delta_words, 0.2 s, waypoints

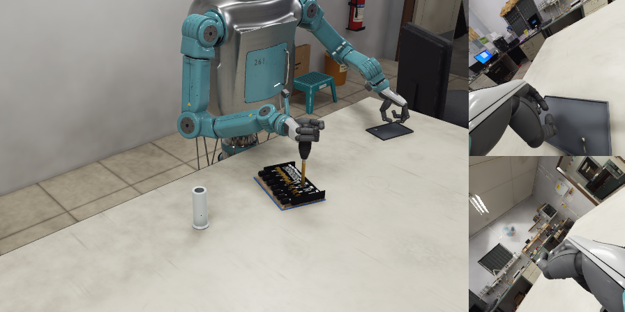R 259 613 1258, 95 -7 -31, -32 -2 -95, 0, tips 36 63 103, 20 35 72, 6 34 71. L 594 799 1711, -2 98 -18, -97 3 24, 3, tips 18 -34 106, 18 -60 108, 6 -43 74. Base. Camera 823, 0 48 88, 100 0 0

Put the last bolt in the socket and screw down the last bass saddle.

R up 1 tipaway 0t499503499i503510484m501511487 L left 20 away 30 ccw 25 tipleft 1t500500500i500500500m500500499 B500500500
